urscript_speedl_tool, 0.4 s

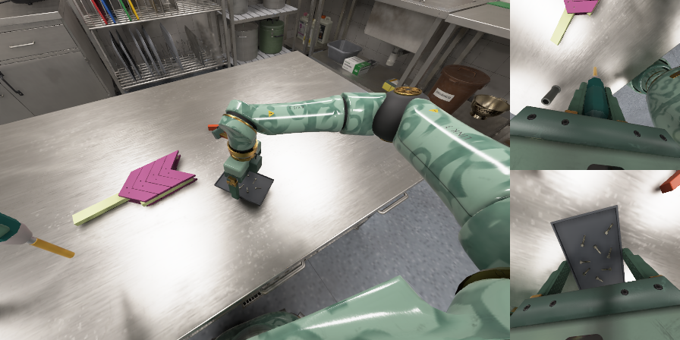R -29 463 322, 0 100 0, 45 0 89, 96. L -331 227 95, -1 100 0, 88 0 -48, 30. Base. Head -18 52. Camera 498, 0 79 62, 100 0 0

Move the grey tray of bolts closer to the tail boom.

speedl(in_tool([0.002, -0.002, 0.045, 0.00, 0.00, 0.00]), a=5) # right
rq_move(56) # right
speedl(in_tool([0.000, 0.000, 0.000, 0.00, 0.00, 0.00]), a=5) # left
rq_move(254) # left
set_base([0.000, 0.000, 0.000])
set_head([0.00, 0.00])
